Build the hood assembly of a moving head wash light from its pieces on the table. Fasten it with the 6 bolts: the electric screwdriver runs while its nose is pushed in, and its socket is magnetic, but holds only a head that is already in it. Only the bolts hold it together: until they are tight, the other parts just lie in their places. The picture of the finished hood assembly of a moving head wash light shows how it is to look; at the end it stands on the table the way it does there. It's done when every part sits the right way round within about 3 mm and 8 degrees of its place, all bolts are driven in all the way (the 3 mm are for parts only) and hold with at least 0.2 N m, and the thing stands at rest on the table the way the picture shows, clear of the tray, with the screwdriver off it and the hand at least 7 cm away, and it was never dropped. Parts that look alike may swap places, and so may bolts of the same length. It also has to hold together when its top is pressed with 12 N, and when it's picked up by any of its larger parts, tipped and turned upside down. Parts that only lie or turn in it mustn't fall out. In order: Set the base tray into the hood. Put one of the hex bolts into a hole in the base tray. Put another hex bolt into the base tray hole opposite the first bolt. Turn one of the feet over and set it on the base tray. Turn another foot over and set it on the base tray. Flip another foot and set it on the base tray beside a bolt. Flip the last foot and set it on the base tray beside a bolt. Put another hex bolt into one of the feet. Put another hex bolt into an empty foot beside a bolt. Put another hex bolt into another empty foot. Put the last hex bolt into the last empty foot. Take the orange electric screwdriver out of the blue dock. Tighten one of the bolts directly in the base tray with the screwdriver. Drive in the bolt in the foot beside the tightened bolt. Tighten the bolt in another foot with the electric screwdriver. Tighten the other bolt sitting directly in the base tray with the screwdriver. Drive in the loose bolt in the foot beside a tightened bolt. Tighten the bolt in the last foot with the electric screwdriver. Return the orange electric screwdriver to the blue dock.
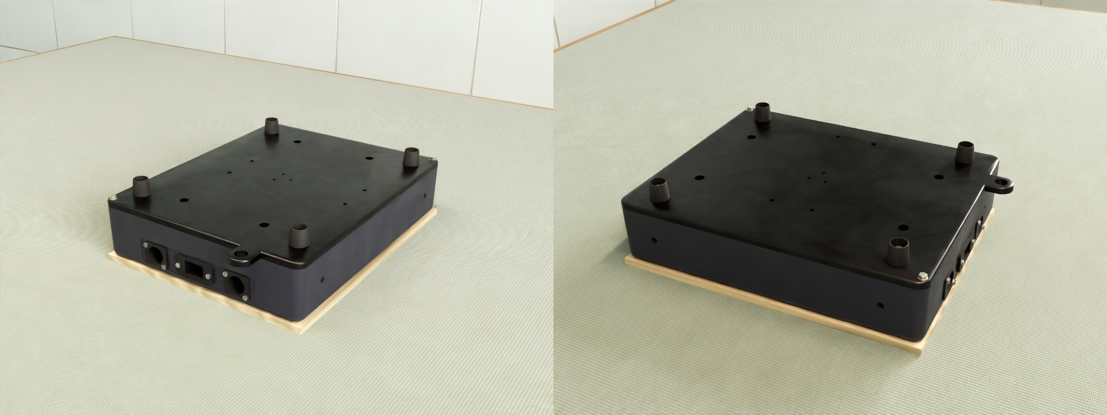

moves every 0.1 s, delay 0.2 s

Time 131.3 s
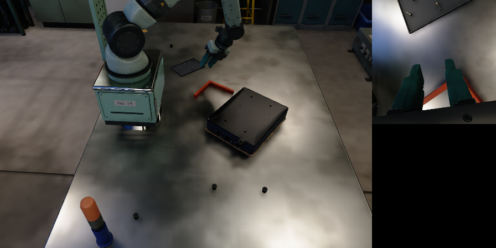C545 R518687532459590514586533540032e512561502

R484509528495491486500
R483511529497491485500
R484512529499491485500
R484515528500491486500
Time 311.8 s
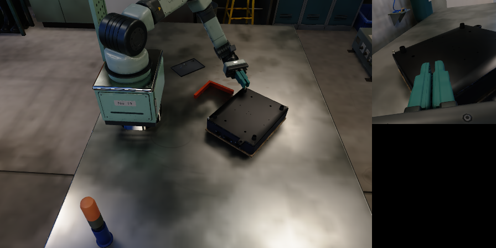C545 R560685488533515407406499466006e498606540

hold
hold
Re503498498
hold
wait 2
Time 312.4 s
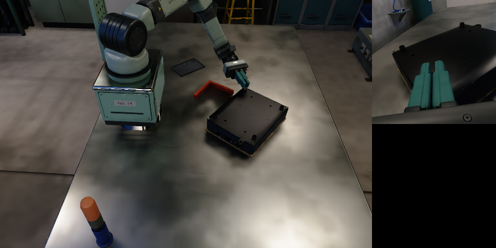C545 R560685488533515407406499466006e499606539

R500501501499501500500
R500501501499502499500
R500501500
R500501500
R500502500
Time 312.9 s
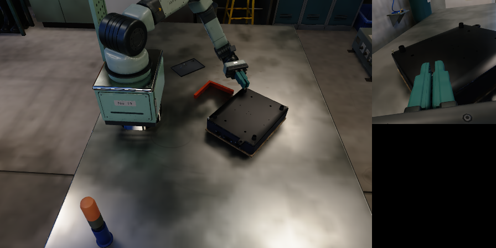C545 R560685489532514406405499468006e500607539

R500502500
R500502500
hold
R500501500
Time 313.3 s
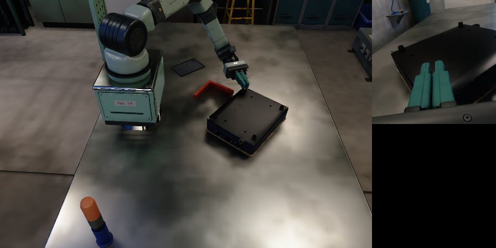C545 R560686488532514406405499468006e500608539

R500501500
R500501500
hold
hold
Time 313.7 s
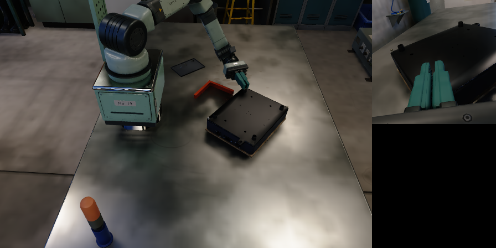C545 R560686488532514406405499468006e500608539

hold
Re505498497
hold
hold
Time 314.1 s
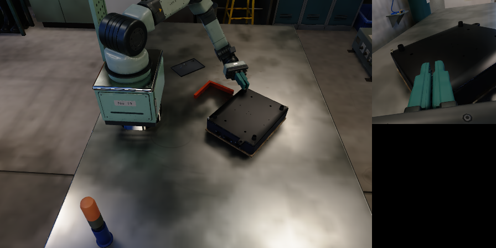C545 R560686488532514406405499468006e501608538

hold
hold
hold
R500500500500500501500
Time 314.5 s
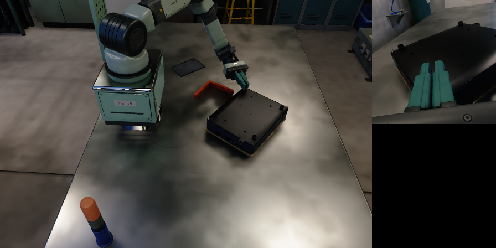C545 R560686488532514406405499468006e501607538

hold
R500501500501501501500
hold
hold
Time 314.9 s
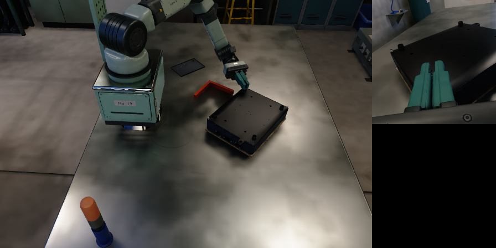C545 R560686488532514406405498468006e501607538

hold
hold
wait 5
R500500500500500500520
hold
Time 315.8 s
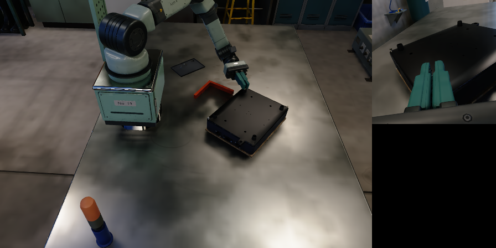C545 R560686488531515406405498469006e502607537

hold
hold
hold
hold
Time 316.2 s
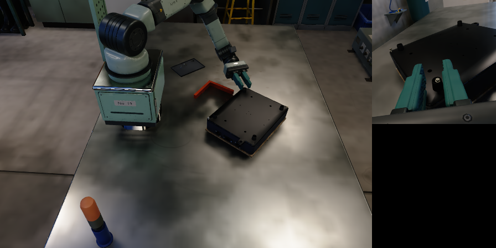C545 R560686488531515406405498469026e502607537

hold
hold
hold
hold
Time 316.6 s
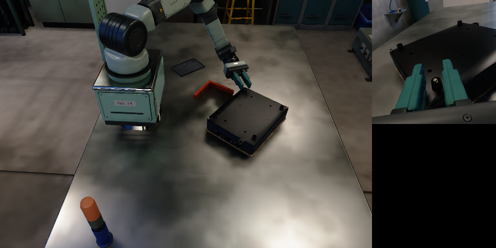C545 R560686488531515406405498469026e502607537

hold
hold
hold
hold
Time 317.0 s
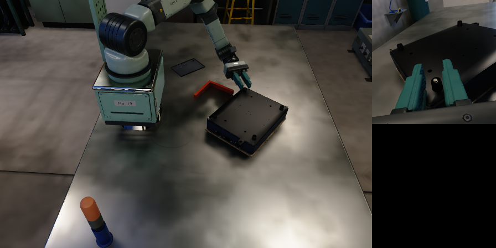C545 R560686488531515406405498469026e502607537

hold
hold
hold
hold
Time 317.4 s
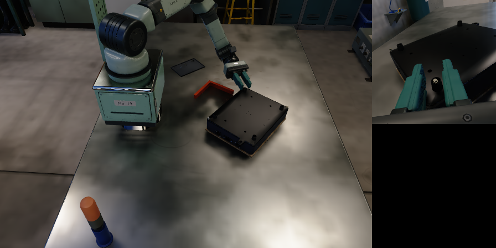C545 R560686488531515406405498469026e502607537

hold
hold
hold
hold
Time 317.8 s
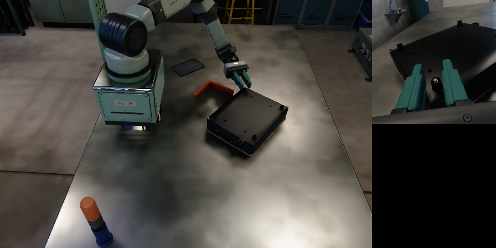C545 R560686488531515406405498469026e502607537

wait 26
R500494500
R500486500500500501500
R494481506503500502500
R486480512507501502504
R478486519512502503500
R473496525516503504500
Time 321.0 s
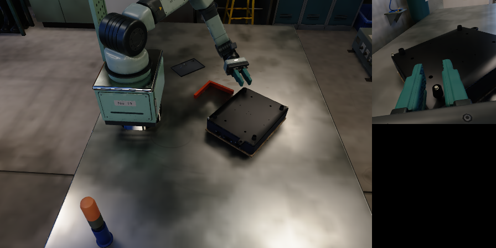C545 R558680490530519407405497469026e499597537

R471504528517504504500
R471508528517505504500
R472509528518505504500
R472508529518504504500
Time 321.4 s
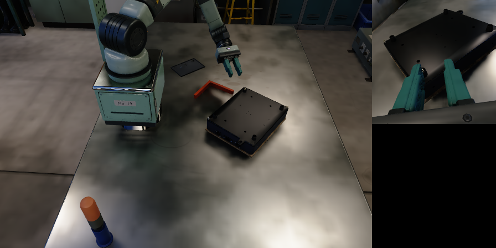C545 R547679501525542412404499473030e495582535

R472507530517504503504
R473507531517505503500
R473506532518505503500
R473504533518506503500
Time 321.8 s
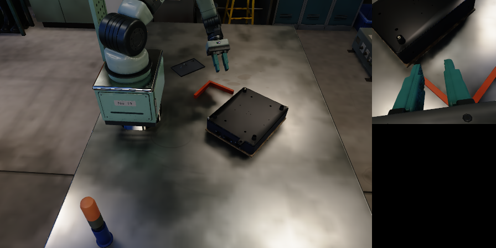C545 R534682514517564425402501479031e493573532

R472504534518506503500
R472505532517506502500
R471506530517506502500
R471508529517506502503
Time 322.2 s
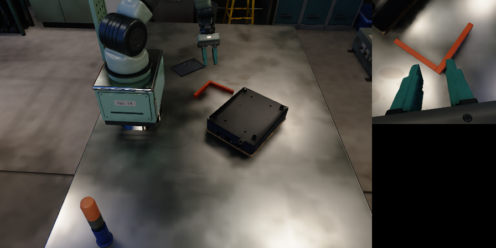C545 R524684527509581442401502486034e491567529

R469509527517506501500
R468510524517507501500
R468512523517508501495
R468514522517508501500
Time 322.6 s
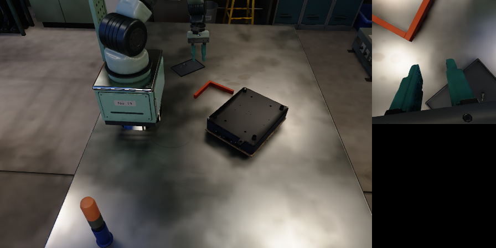C545 R511688540503593464400502496037e489562527

R469517519517507500500
R472520516516507500500
R480522511511506500500
R488524506506503500500
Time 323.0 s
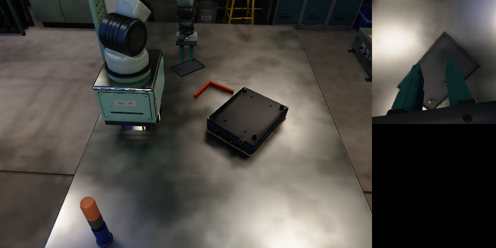C545 R495695550500600491400501509032e484561529

R495520502503501500500
R499514501
R500507501
hold
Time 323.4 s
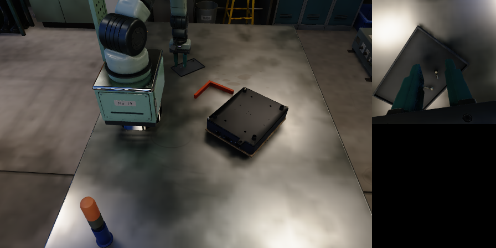C545 R491704553500600500401500514032e484567534

hold
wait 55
R500501500500500500495
R500503501500499500500
R500505501
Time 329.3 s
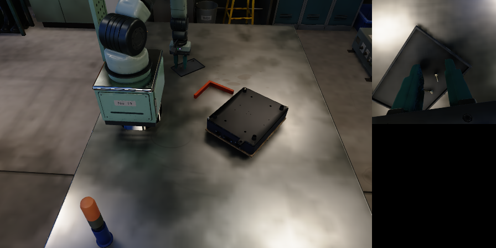C545 R491705553500600500401500514032e484568534

R500505501500500500495
R500504500
R500503500500500500495
R500502500
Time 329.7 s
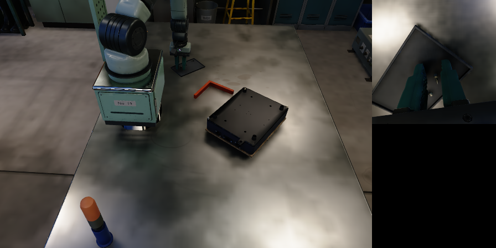C545 R491707553500600500401500513023e484569535

R500502500500500500497
R500502500
R500502500
R500500500
